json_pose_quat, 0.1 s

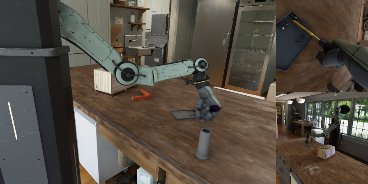R 125 -631 24, -44 42 -80, -6 -90 -43, 0, tips 44 76 123, 27 49 78, 7 48 77, -13 45 71. Base. Camera -622 -312 425, 95 -3 -32, -3 -100 2
{"arm": {"position": [0.125, -0.631, 0.024], "rotation": [0.224, -0.948, -0.019, 0.225], "gripper": 0.000, "thumb": [0.044, 0.076, 0.123], "index": [0.027, 0.049, 0.078], "middle": [0.007, 0.048, 0.077], "ring": [-0.013, 0.045, 0.071]}, "base": [0.000, 0.000, 0.000]}

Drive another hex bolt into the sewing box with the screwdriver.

{"arm": {"position": [0.120, -0.632, 0.029], "rotation": [0.222, -0.949, -0.019, 0.224], "thumb": [0.043, 0.078, 0.122], "index": [0.027, 0.056, 0.070], "middle": [0.007, 0.056, 0.071], "ring": [-0.014, 0.048, 0.067]}}
